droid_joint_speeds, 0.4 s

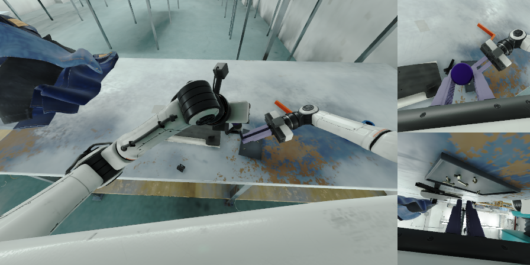R joints 49 58 -74 67 147 -77 68, 439 -239 44, -8 91 -41, -100 -8 0, 10. L joints 51 0 -60 111 30 -88 61, 434 -166 188, 44 -54 -71, -43 -83 36, 37. Torso joints 330. Base. Head -6 54. Camera 143 -8 529, 58 -6 -81, -10 -99 0

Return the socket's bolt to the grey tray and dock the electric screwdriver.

[0.00, 0.00, 0.00, 0.00, 0.00, 0.00, 0.00, 1.00, 0.00, 0.00, 0.00, 0.00, 0.00, 0.00, 0.00, 1.00, 0.000, 0.000, 0.000, 0.000, 0.00, 0.00]
